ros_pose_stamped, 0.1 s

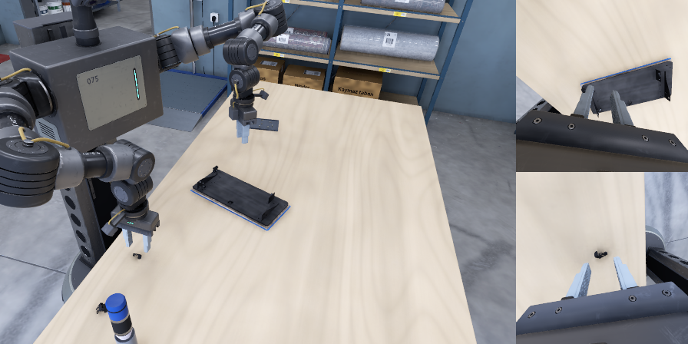R 395 -194 801, -7 -2 -100, -94 -34 7, 43. L 401 270 932, 0 0 -100, 87 -49 0, 31. Base. Camera 1024 -612 1575, -43 69 -59, 82 56 6
right_pose: {position: {x: 0.3950, y: -0.1942, z: 0.8011}, orientation: {x: 0.819, y: -0.572, z: -0.022, w: 0.029}}
right_gripper: {position: 0.0426}
left_pose: {position: {x: 0.4014, y: 0.2705, z: 0.9323}, orientation: {x: -0.864, y: -0.503, z: -0.001, w: 0.001}}
left_gripper: {position: 0.0313}
base: {forward: 0.0000, left: 0.0000, turn_left: 0.000}

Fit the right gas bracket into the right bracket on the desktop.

right_pose: {position: {x: 0.3949, y: -0.1951, z: 0.7925}, orientation: {x: 0.819, y: -0.572, z: -0.022, w: 0.029}}
right_gripper: {position: 0.0356}
